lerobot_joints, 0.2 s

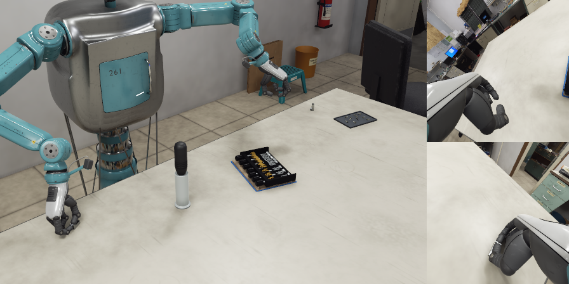R joints 62 70 -80 100 43 -61 114, 496 -420 0, 11 32 -94, 45 -86 -24, 0, tips 18 38 104, 19 57 107, 7 44 63. L joints 104 72 -103 118 50 -81 92, 502 397 161, 0 0 -100, -76 -64 0, 7, tips 18 -32 106, 18 -63 108, 7 -44 74. Torso joints 259. Base. Camera 1502 -806 823, -65 59 -48, 67 74 0
{"right_j1.pos": 61.5, "right_j2.pos": 69.5, "right_j3.pos": -79.6, "right_j4.pos": 100.2, "right_j5.pos": 43.3, "right_j6.pos": -61.2, "right_j7.pos": 114.2, "right_grip.pos": 0, "right_thumb_x.pos": 18.3, "right_thumb_y.pos": 37.9, "right_thumb_z.pos": 104.5, "right_index_x.pos": 18.6, "right_index_y.pos": 57.0, "right_index_z.pos": 106.8, "right_middle_x.pos": 6.8, "right_middle_y.pos": 44.4, "right_middle_z.pos": 63.1, "left_j1.pos": 103.5, "left_j2.pos": 72.0, "left_j3.pos": -102.6, "left_j4.pos": 117.6, "left_j5.pos": 49.6, "left_j6.pos": -80.7, "left_j7.pos": 91.9, "left_grip.pos": 7, "left_thumb_x.pos": 18.1, "left_thumb_y.pos": -31.7, "left_thumb_z.pos": 105.8, "left_index_x.pos": 17.9, "left_index_y.pos": -62.8, "left_index_z.pos": 108.0, "left_middle_x.pos": 6.6, "left_middle_y.pos": -43.7, "left_middle_z.pos": 74.1, "t1.pos": 258.9, "forward.pos": 0.0, "left.pos": 0.0, "turn_left.pos": 0.0}

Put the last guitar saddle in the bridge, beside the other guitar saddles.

{"right_j1.pos": 62.0, "right_j2.pos": 70.2, "right_j3.pos": -79.2, "right_j4.pos": 101.4, "right_j5.pos": 43.9, "right_j6.pos": -62.1, "right_j7.pos": 114.0, "right_grip.pos": 0, "right_thumb_x.pos": 18.2, "right_thumb_y.pos": 41.4, "right_thumb_z.pos": 103.4, "right_index_x.pos": 19.1, "right_index_y.pos": 53.0, "right_index_z.pos": 104.6, "right_middle_x.pos": 6.8, "right_middle_y.pos": 44.3, "right_middle_z.pos": 63.2, "left_j1.pos": 103.5, "left_j2.pos": 72.1, "left_j3.pos": -102.6, "left_j4.pos": 117.7, "left_j5.pos": 49.6, "left_j6.pos": -80.7, "left_j7.pos": 91.8, "left_grip.pos": 7, "left_thumb_x.pos": 18.2, "left_thumb_y.pos": -31.4, "left_thumb_z.pos": 105.6, "left_index_x.pos": 18.0, "left_index_y.pos": -62.8, "left_index_z.pos": 108.0, "left_middle_x.pos": 6.6, "left_middle_y.pos": -43.8, "left_middle_z.pos": 73.6, "t1.pos": 258.9, "forward.pos": 0.0, "left.pos": 0.0, "turn_left.pos": 0.0}
